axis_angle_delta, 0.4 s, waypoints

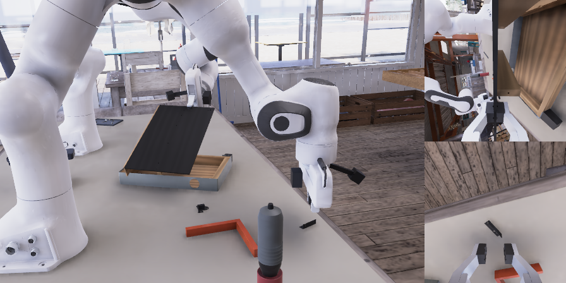R 650 -434 62, 0 0 -100, -27 -96 0, 24. L 451 70 194, -42 -83 -36, 14 34 -93, 3. Camera 260 -1189 486, 19 93 -31, 98 -21 -4

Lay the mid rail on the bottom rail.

left position: -0.1 -0.2 -3.1; rotation: -0.08 0.70 0.71 0.9; gripper: 0.0
